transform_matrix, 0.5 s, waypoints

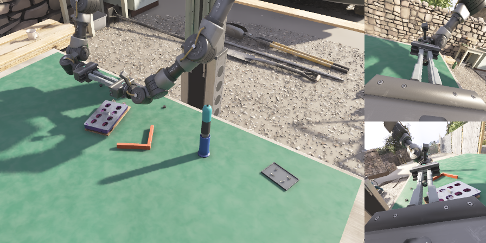R 400 -210 136, 0 100 0, 100 0 -1, 14. L 400 -186 137, 0 -100 -1, -100 0 0, 15. Base. Camera 1251 795 926, -65 -43 -63, -57 82 2
right matrix: 0.007 1.000 -0.003 0.400 -0.002 0.003 1.000 -0.210 1.000 -0.007 0.002 0.136; gripper: 0.014
left matrix: 0.003 -1.000 -0.001 0.400 -0.006 0.001 -1.000 -0.186 1.000 0.003 -0.006 0.137; gripper: 0.015
base: 0.000 0.000 0.000

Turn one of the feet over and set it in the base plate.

right matrix: 0.007 1.000 -0.004 0.399 -0.003 0.004 1.000 -0.209 1.000 -0.007 0.003 0.136; gripper: 0.011
left matrix: 0.003 -1.000 -0.002 0.399 -0.007 0.002 -1.000 -0.188 1.000 0.003 -0.007 0.138; gripper: 0.030
